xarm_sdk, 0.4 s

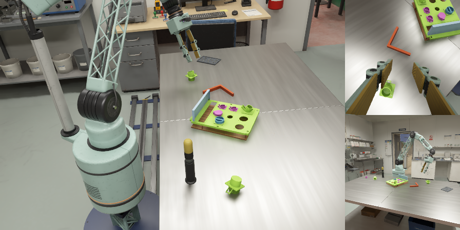R 750 -41 964, -10 -46 -88, -97 24 -1, 58. Base. Camera -683 -901 1708, 66 49 -57, 54 -84 -9
arm.set_servo_cartesian([750.1, -41.1, 963.7, -179.2, -28.0, -104.3])
arm.set_gripper_position(279)
base.move(0.0, 0.0, 0.0)

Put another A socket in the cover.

arm.set_servo_cartesian([809.6, 26.2, 941.9, -180.0, -23.4, -108.3])
